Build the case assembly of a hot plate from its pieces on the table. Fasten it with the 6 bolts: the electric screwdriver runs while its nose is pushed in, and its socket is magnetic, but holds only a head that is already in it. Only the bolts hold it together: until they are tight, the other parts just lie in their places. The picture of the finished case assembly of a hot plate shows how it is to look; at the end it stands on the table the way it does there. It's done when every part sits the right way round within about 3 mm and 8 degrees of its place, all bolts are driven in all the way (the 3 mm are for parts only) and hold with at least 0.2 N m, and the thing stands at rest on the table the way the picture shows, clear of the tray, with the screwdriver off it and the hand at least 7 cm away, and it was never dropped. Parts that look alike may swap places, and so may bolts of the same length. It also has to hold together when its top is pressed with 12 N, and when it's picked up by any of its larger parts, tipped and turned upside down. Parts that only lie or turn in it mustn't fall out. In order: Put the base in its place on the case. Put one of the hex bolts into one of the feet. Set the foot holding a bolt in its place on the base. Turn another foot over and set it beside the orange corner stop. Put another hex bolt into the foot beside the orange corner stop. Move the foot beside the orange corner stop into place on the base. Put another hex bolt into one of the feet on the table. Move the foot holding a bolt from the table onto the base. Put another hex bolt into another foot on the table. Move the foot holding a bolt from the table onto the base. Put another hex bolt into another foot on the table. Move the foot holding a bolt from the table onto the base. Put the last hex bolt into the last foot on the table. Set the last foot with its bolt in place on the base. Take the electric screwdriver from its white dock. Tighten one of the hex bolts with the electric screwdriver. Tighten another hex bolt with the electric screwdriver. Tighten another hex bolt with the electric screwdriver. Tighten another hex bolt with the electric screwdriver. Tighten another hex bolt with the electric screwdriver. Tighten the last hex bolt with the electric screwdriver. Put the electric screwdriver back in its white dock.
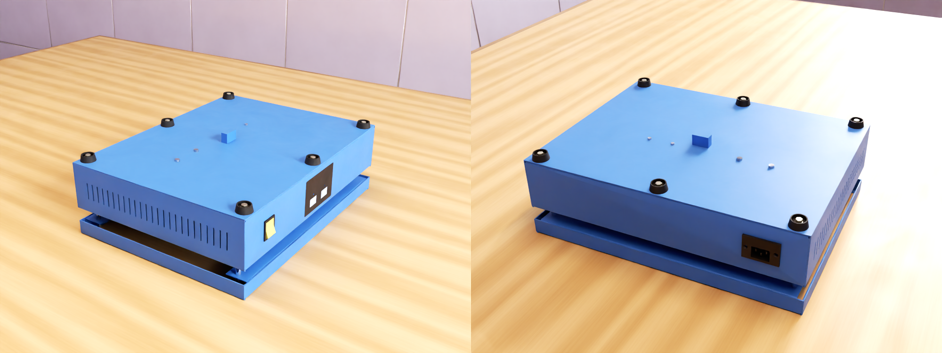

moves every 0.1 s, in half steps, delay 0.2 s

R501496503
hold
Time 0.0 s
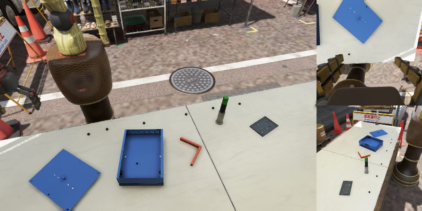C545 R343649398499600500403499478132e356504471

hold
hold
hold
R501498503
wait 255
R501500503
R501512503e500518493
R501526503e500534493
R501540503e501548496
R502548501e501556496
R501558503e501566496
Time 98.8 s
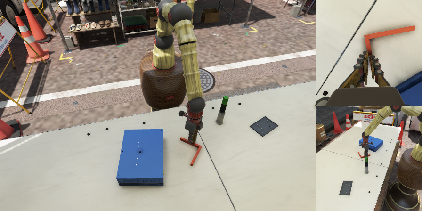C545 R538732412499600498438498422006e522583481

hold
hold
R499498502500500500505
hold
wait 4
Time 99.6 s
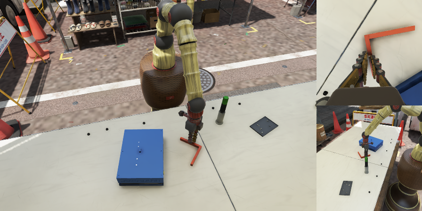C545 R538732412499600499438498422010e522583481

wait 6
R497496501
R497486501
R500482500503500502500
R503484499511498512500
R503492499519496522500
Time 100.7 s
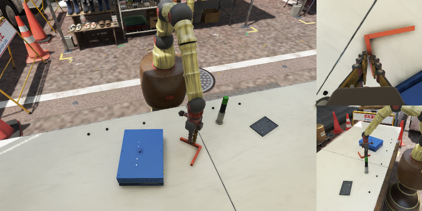C545 R538731412499600499438498422011e522583481

R505496496524494531500
R505496496529494539500
R503498495529494542500
R502498497530494545500
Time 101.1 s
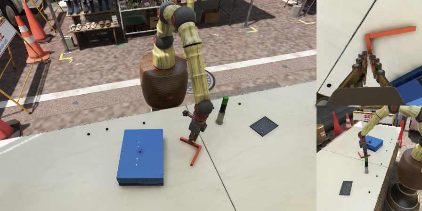C545 R538730412486599510440499420011e527587477

R501498498530494545500
R503500499528494544500
R504502498528494544500
R504502501528494544500
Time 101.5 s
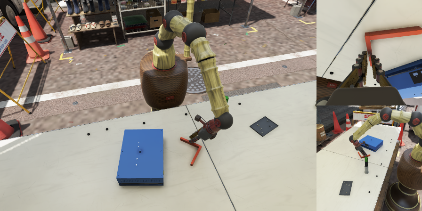C545 R539729410458586528443499418011e539603467

R504502501528494544500
R503502499527492543500
R502502501523494538500
R501502503517496529500
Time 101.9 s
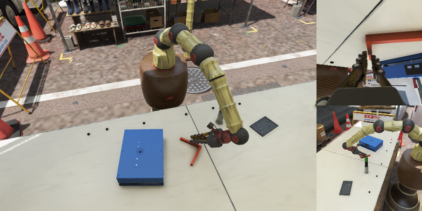C545 R541730410434563541446499416011e549626460

R497502505511498520500
R494500505506498512500
hold
hold
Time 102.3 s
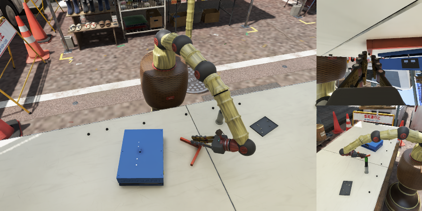C545 R542731409422543546449499414011e554646458

hold
hold
hold
hold
hold
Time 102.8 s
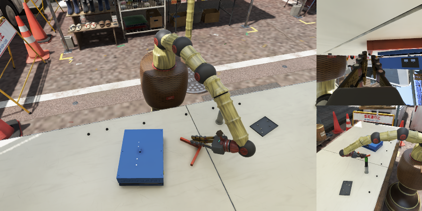C545 R541731410421541546449499414011e554648458

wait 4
R496498502
R496502502
R496506502
R498506503
R498504503
hold
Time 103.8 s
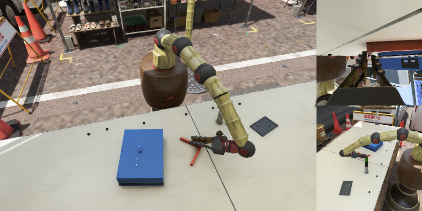C545 R541732409421541546449499414011e554649458

hold
hold
hold
hold
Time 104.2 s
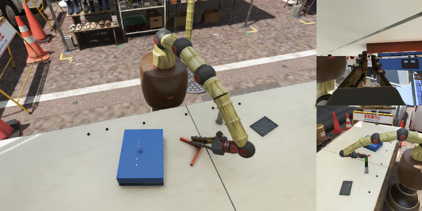C545 R541732409421540546449499414011e554651458

hold
R498500503
R498498503
hold
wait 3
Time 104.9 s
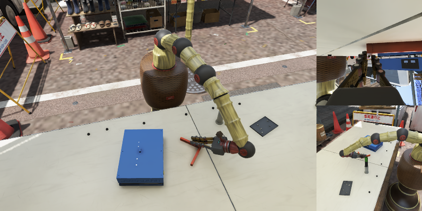C545 R541732409421540546449499414011e554651458

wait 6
R498498503498500499496
hold
hold
R498498503501498498500
R498498503501498498497
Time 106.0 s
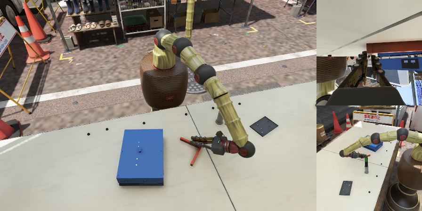C545 R541732409421540546449499414007e554650458

hold
hold
hold
hold
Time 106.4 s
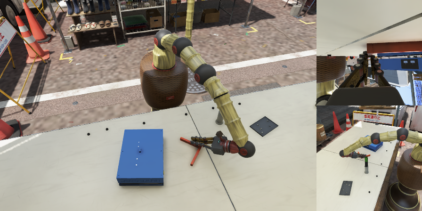C545 R541732409421540546450499413006e555650458

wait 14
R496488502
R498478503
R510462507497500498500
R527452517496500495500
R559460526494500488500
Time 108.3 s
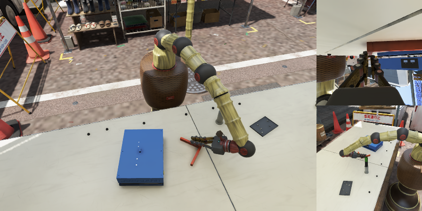C545 R541730409421541546450500413006e555646458

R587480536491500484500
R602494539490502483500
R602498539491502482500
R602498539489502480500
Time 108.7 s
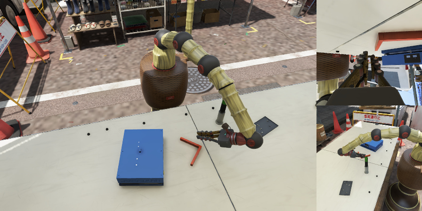C545 R555725415424549543450499413006e562636463

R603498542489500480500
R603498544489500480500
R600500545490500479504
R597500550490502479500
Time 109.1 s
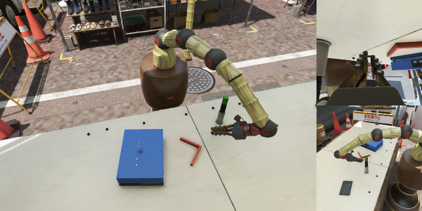C545 R574725421430559539450498413007e568632468

R594500558489502480500
R590498567488502479500
R584498572489500478500
R579498576490500479500
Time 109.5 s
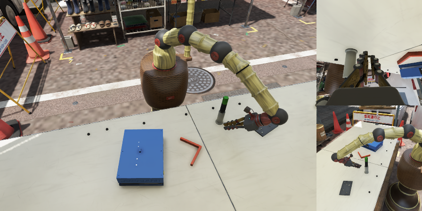C545 R597726432439572534450498414006e577624478

R572500582490502479500
R566504587489502480500
R561504591489502480500
R559504594489500480500
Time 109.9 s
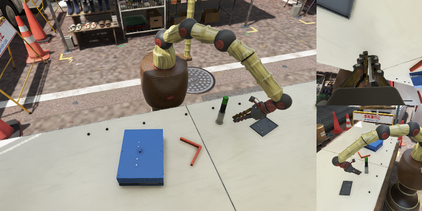C545 R611727445448581529450499413006e580616486

R561502595490500479500e511470561
R561500598492500480500
R558502599493502483500
R552502587491502484500
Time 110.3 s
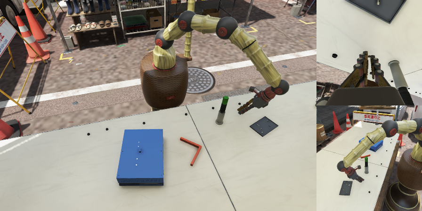C545 R624728464460589522450498414006e582605499

R542508573493500485500
R527510553495500489500
R514510532498500492500
R505506513499500494500
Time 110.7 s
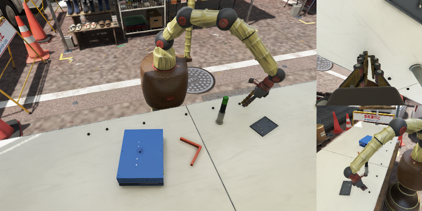C545 R636730481469594516449498414006e584600510

hold
hold
hold
hold
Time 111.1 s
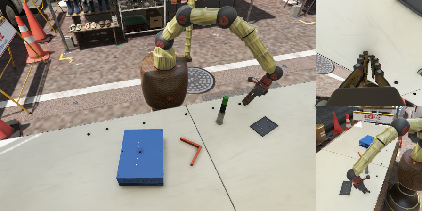C545 R638732485473595515449499414006e584599513

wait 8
R496496502
R493498507
R486498513
R478498519
R472496522
R476498525
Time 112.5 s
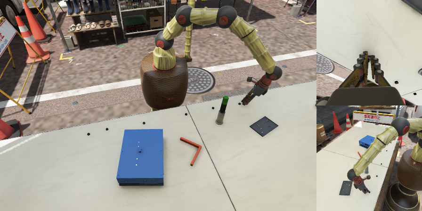C545 R637733486473595515449499414006e584599513

R481502521
R489506512
R495508504
hold
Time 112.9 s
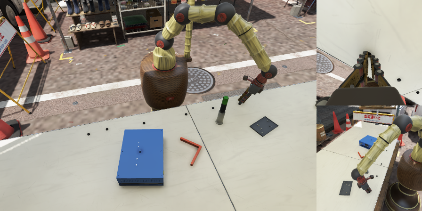C545 R633733491473595515450499414006e582596515

R497500501
hold
hold
hold
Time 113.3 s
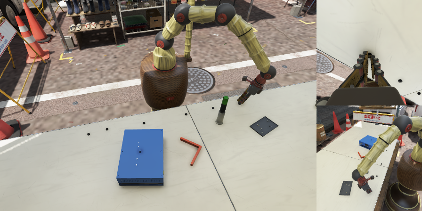C545 R632735491473595515449499414006e582596515

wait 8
R499498502
R499500502
R500500500
R497498501496500495500
R496496502491500484500
R495498504485500475500
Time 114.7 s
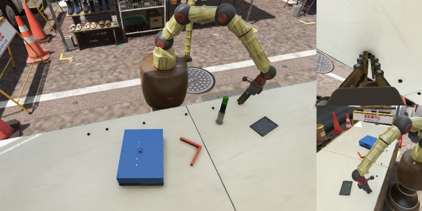C545 R632735491473595515449499414006e582596515

R492498504483500471500
R491500506482500470500
R491502506482500470500
R491500506487500476500
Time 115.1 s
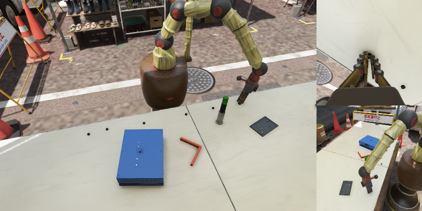C545 R632735491489599505449499414006e576590519

hold
hold
hold
hold
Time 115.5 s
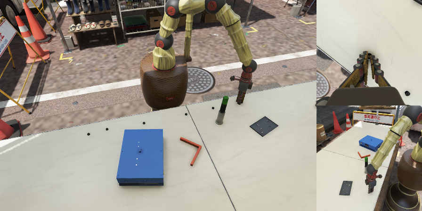C545 R631735492502600497449499414006e569584523

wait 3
R498496503
R498494503498500499520
hold
hold
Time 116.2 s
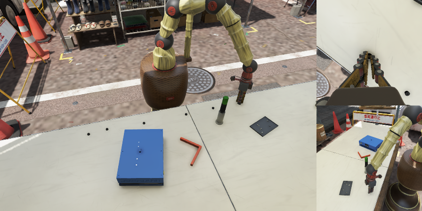C545 R631735492502600497449499414006e569584523

R497494501
hold
hold
hold
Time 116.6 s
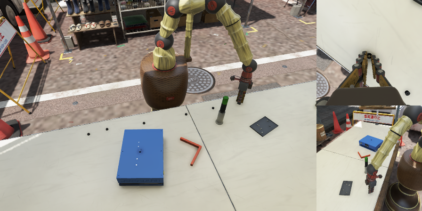C545 R631735492503600497449499414015e569583523

hold
hold
R503500499502500504500
R506502499504500505500
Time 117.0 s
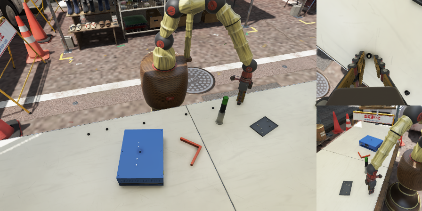C545 R631735492503600497449499414026e569583523

R505504496504500505500
R501504498
hold
hold
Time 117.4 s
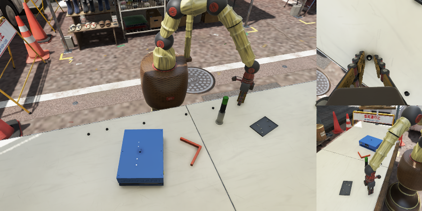C545 R632736491499600499449499414026e571586522

hold
hold
hold
hold
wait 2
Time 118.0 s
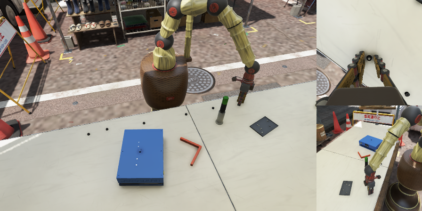C545 R632737491499600499449499414026e572586522

hold
hold
R497496501500500500486
hold
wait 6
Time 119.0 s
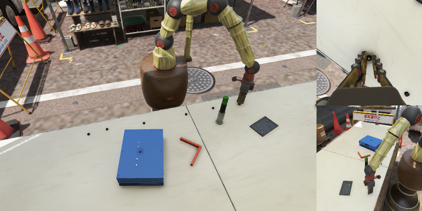C545 R632736491499600499449499414014e571586522

hold
hold
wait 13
R498490503
R496482502
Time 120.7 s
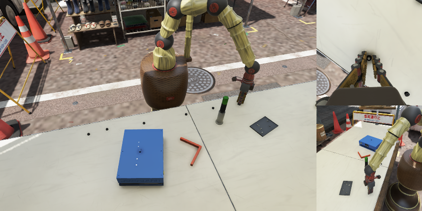C545 R632736491499600499449499414014e571586522

R486468500
R465458495
R436454490
R407464487
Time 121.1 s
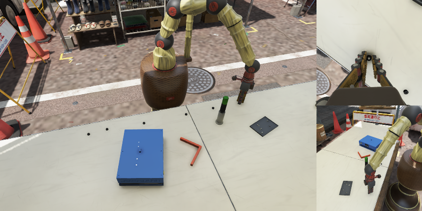C545 R630733491499600499449499414014e568582523

R389474484
R385478479
R388476472
R391478464
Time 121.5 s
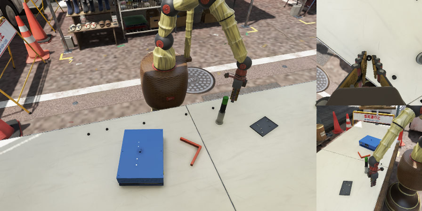C545 R612726488500600499449499414014e555573523

R396480453
R402482442
R407482431
R412484423
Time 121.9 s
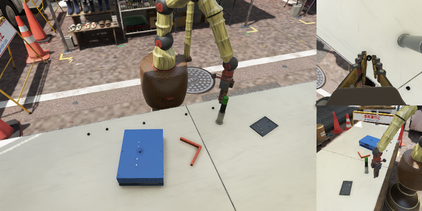C545 R593723482500600499449500414014e545568521

R419484417
R420484416
R420482416
R420484416
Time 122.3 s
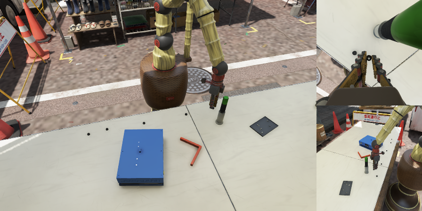C545 R573720465500600500449500414014e534566514

R418486414
R415486415
R416486413
R420486416
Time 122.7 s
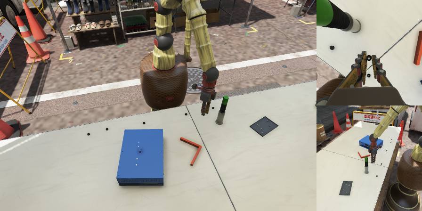C545 R559718451500600500449500414014e528566509

R421486414
R421484414
R418484414
R418482414
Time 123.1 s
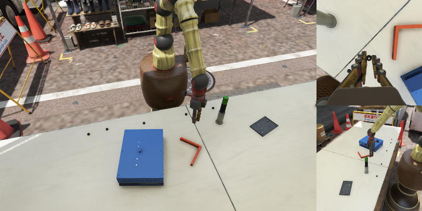C545 R541715432500600500449500414014e519568499

R418480414
R418482414
R418484414
R420486416
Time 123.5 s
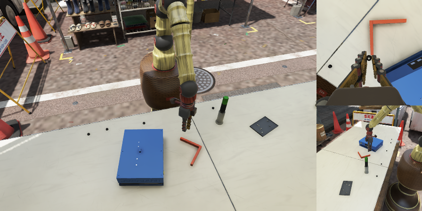C545 R527712417500600500449499414014e514570493

R421486417
R420486418
R426490424
R436494431
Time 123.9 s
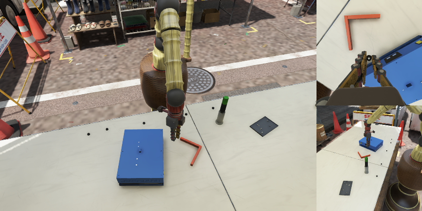C545 R508710398499600500449499414014e505577481

R454504451
R473510472
R491512492
R500504500
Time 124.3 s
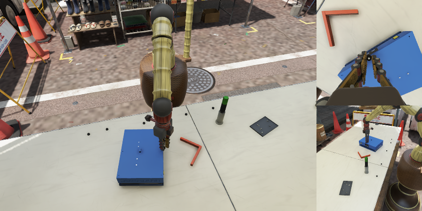C545 R496710385499600500449499414014e500583474

hold
hold
hold
hold
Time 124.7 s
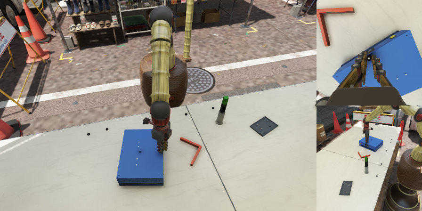C545 R496711385499600499449499414014e500584474

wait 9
R499498504
R498500506
R496504509
R493504510
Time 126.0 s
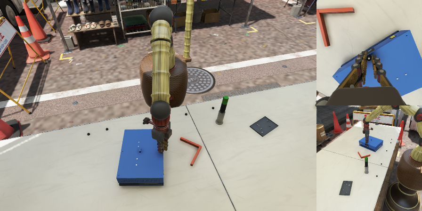C545 R496712385499600499449499414014e500584474

R493504510
R495504507
R499504504
R501504503
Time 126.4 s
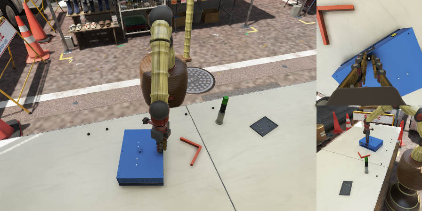C545 R494713386499600499449498414014e499584474

R502502501
hold
R502498501
R503498502
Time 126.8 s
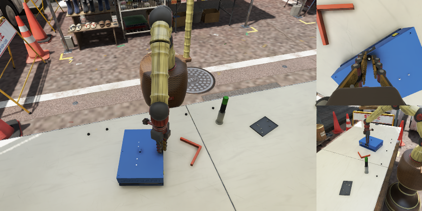C545 R495714386499600499449499414014e499584474

R502498504
R501498506
hold
R496496502
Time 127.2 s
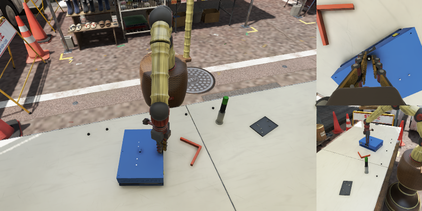C545 R495715386499600499449499414014e500584474

R497496501
R499496497
R503498499
R503498502
